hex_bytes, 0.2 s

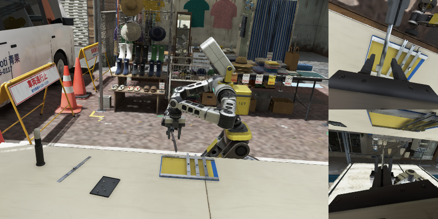R 81 698 1551, 7 0 -100, 95 31 7, 3. L 91 697 1455, 0 100 1, 100 0 8, 46. Base. Camera 1608, 2 34 94, 100 -5 0

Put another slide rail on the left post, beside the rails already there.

8008008008067F740CFFF7E98037F581981E801955800800800
